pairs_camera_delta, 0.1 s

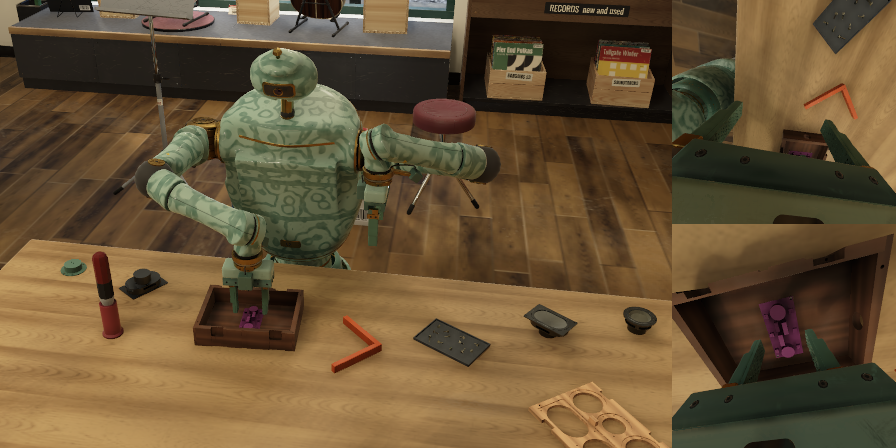R -199 194 1732, -1 87 49, 100 4 -6, 58. L 93 8 1721, -1 86 50, -16 50 -85, 110. Base. Camera 1089, 1 -87 -50

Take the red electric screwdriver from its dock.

R: position x=+1 y=-32 z=-18 rotation rx=+0.0 ry=+0.0 rz=+0.0 | L: position x=+0 y=+0 z=+0 rotation rx=+0.0 ry=+0.0 rz=+0.0 | base forward=+0 left=+0 turn_left=+0.0
